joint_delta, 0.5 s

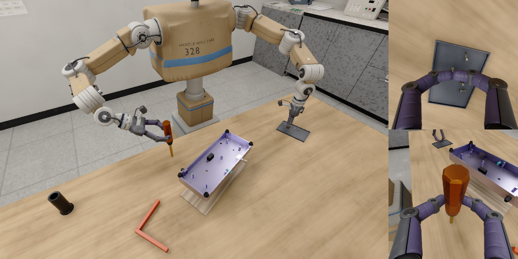R joints 4 71 -6 99 -58 33 126, 366 -332 185, 30 81 -50, 93 -35 -1, 22, tips 0 -19 145, 0 19 146. L joints 78 23 -99 49 -71 1 61, 477 304 25, -1 -1 -100, -56 83 0, 0, tips 0 7 130, 0 -7 130. Torso joints 509. Base. Camera 911 -503 717, -65 35 -68, 49 87 -2

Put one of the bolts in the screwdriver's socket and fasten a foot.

R582410477702484365681485t500526488i500460476 L530547502633482543793500t500496498i500507496 B500500500
